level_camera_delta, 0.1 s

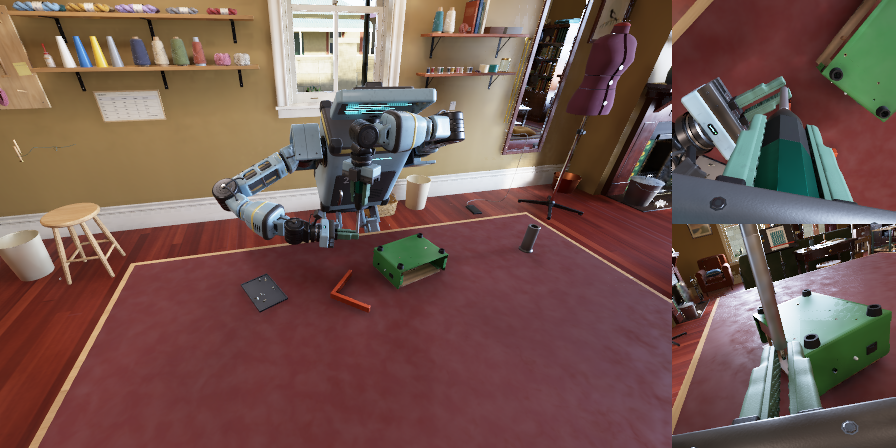R 66 562 878, 100 9 3, 3 0 -100, 9. L 75 426 878, -2 100 0, 78 1 -62, 31. Base. Camera 688, 0 51 86, 100 0 0

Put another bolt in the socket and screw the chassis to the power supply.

R477504494507501505497 L505491499500507498484 B500500500
